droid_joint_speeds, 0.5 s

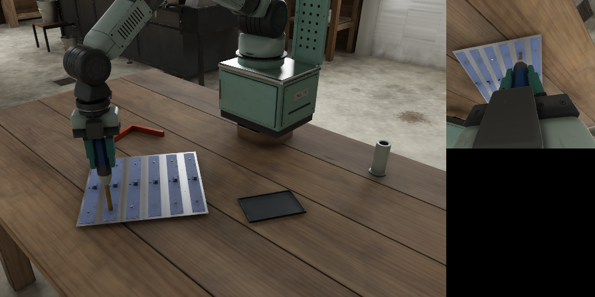R joints -7 58 -6 70 7 52 -55, 611 13 150, 1 1 -100, 81 -59 0, 31. Camera 975 748 609, -63 -61 -48, -70 72 0

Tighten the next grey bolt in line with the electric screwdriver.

[0.00, 0.00, 0.00, 0.00, 0.00, 0.00, 0.00, 1.00]
